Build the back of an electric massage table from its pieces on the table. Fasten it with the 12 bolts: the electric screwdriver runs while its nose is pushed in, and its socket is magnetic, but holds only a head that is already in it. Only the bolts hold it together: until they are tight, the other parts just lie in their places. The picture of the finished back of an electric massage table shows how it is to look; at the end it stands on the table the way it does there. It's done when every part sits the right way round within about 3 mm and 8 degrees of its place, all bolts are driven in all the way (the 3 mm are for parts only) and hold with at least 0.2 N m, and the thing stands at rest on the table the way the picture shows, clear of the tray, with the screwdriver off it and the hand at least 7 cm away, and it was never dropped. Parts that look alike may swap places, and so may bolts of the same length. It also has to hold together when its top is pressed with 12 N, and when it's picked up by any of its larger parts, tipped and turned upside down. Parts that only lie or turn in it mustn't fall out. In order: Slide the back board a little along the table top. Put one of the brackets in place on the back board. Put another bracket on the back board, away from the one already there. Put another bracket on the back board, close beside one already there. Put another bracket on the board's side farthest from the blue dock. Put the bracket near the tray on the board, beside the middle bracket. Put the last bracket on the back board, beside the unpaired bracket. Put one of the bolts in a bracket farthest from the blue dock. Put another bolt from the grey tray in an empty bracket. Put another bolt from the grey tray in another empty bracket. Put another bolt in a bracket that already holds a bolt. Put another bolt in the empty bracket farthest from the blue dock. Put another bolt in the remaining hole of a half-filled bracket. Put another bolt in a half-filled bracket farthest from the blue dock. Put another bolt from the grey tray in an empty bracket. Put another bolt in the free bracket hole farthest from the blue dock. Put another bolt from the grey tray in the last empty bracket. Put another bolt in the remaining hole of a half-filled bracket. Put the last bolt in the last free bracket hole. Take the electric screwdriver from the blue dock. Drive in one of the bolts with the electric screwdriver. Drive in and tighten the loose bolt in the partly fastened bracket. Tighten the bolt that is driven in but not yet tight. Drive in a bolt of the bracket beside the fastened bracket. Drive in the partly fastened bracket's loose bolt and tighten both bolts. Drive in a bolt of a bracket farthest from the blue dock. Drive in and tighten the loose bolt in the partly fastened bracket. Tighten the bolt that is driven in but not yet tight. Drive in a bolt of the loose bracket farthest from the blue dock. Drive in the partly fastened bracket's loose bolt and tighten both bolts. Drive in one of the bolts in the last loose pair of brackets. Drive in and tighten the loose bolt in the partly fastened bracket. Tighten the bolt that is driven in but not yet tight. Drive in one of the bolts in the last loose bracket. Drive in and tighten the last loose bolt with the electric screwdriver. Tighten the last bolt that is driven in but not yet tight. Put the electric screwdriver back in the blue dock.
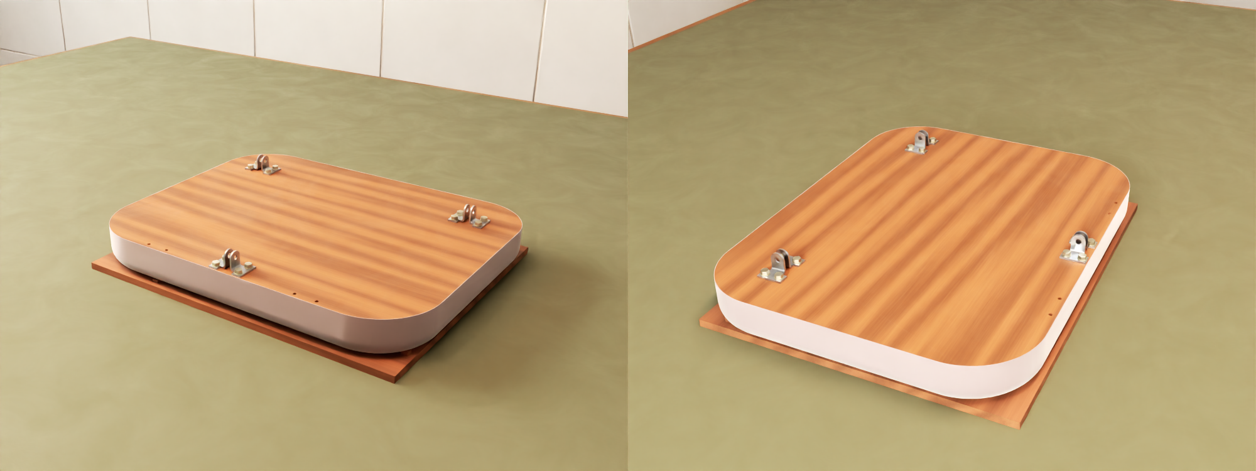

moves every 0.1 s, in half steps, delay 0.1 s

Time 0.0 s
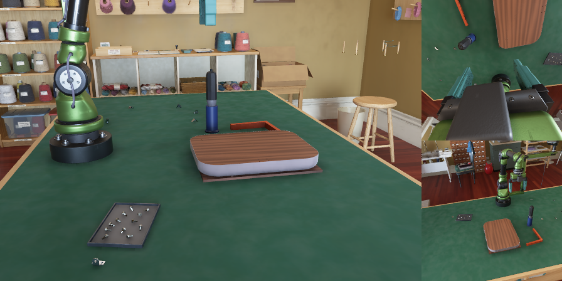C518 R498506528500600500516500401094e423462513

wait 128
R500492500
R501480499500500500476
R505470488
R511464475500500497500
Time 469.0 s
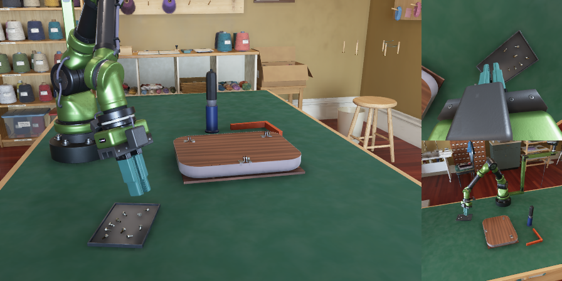C518 R463581416526595482443500418009e442474483

R478524494
R486522498499500499500
R494514500
hold
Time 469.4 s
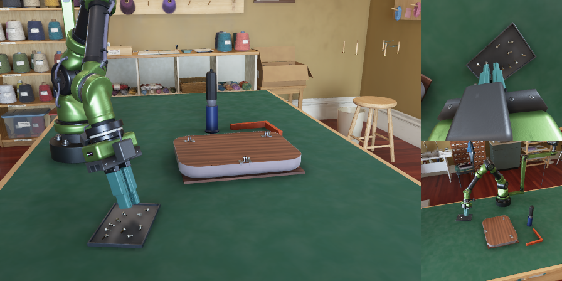C518 R460586415527595481443500418009e441475479

R500500500
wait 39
R500502500
R500504500
R500508500
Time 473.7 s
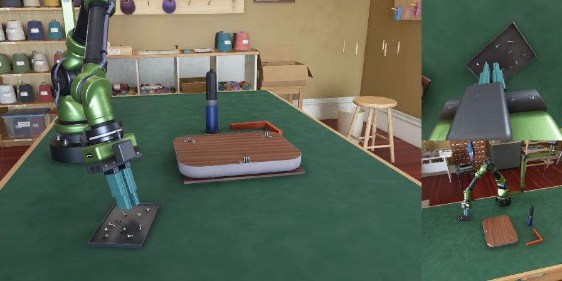C518 R460586415527595481443500418009e441475479

R501510499
R501512499
R501510499
R500508500
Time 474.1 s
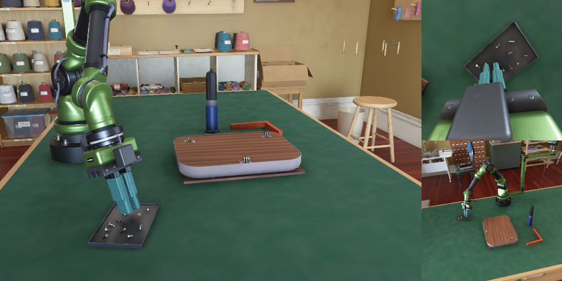C518 R460588415527595481443500418009e441476478

R500506500e507506498
R500506500
R500506500
R500506500
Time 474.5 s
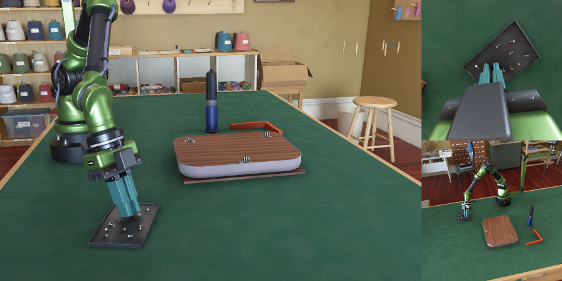C518 R460590415527595481443500418009e442477477

R497504500
hold
hold
R500502500
R500502500500500500497
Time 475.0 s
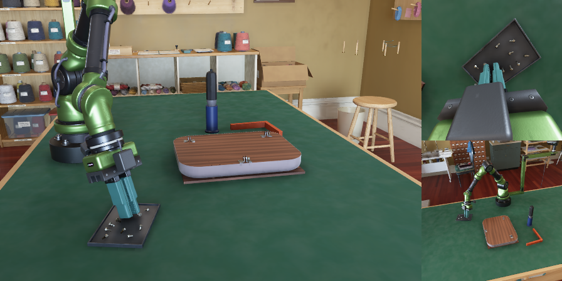C518 R460590415527595481443500418009e442477477

hold
hold
hold
R500502500500500500497
hold
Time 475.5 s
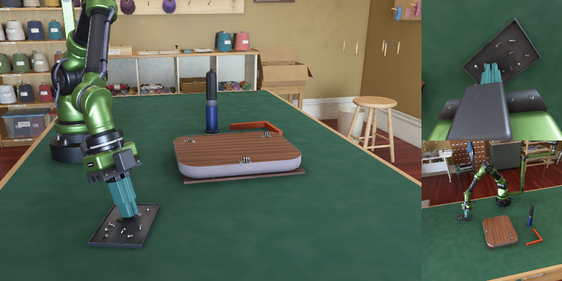C518 R460590415527594481443500418002e442477477

hold
R500502500500500500505
hold
hold
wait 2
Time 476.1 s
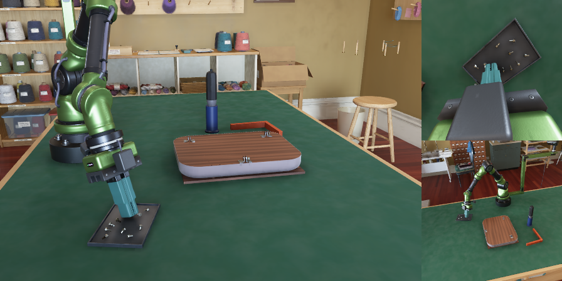C518 R460590415527594481443500418002e442477477

hold
hold
hold
hold
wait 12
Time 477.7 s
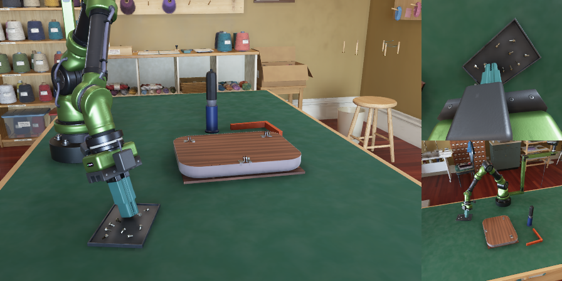C518 R460590415527594481443500418002e442477477

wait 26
R500496500
R499486499
R504472501500494500500
R512460508500486500500
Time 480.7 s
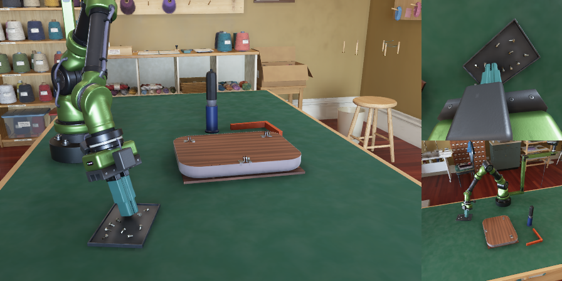C518 R460588415527595481443500418002e441475478

R531452522500472500500
R549452536500458500500
R563458549500450500500
R572466557501448501500
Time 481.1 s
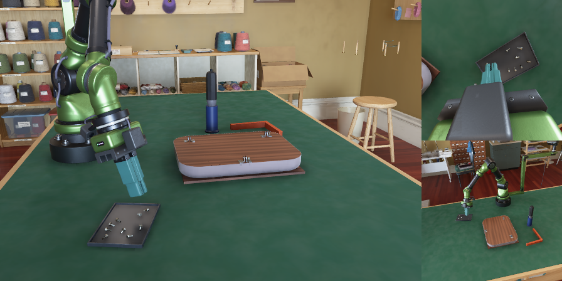C518 R467578421531594488465500406002e438471485

R577474561501448501500
R575480563500450500500
R577482564501450499500
R578482565501450499500
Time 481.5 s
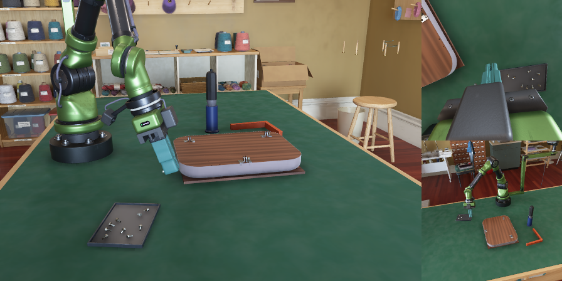C518 R483573434532595500502500400002e439470489

R580484567500452500500
R580486569500452500500
R579490568501452499500
R578496565501452499500e536518508
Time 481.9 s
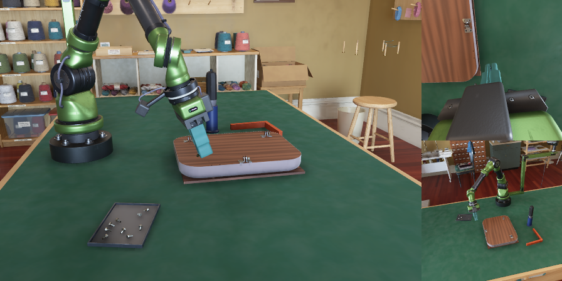C518 R501569448530595512538500407002e443472491

R580500564500452500500
R580502564500450500500
R577506561501450499500
R575512557501450499500
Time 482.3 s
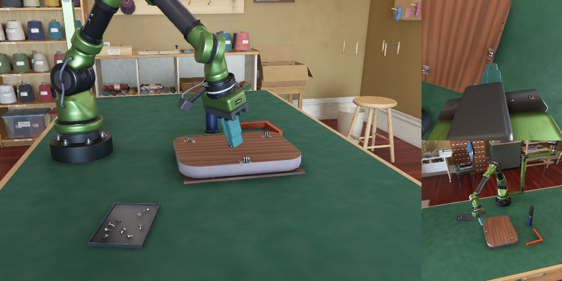C518 R518570462523595523569501427002e453478492

R568516553499450499500
R561516549499452499500
R549518541500458500500
R537522533500466500500
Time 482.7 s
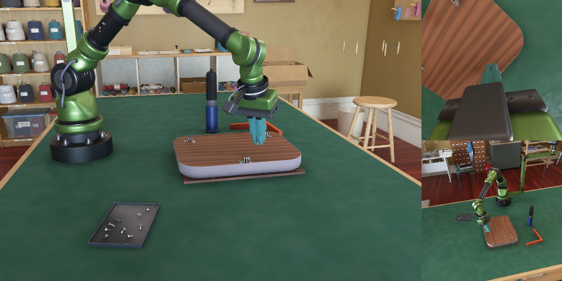C518 R532573473514595529590500457002e463487490

R524524524501474499500
R514526515501482499500
R506522505
R503518500499498499500
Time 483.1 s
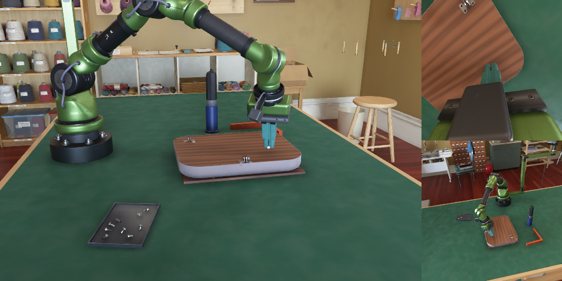C518 R536578478508594532596500473002e467492490

R500514500
R500510500
R500506500
hold
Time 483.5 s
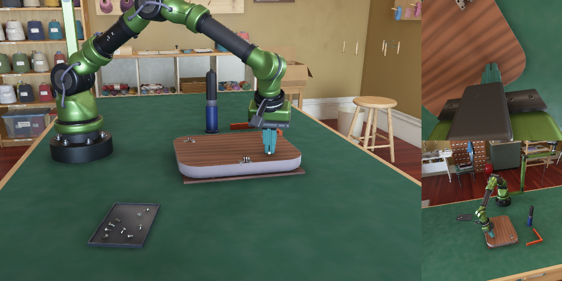C518 R536581478509595531596500473002e467493489

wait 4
R500500500500500500514
R500500500500500500512
hold
hold
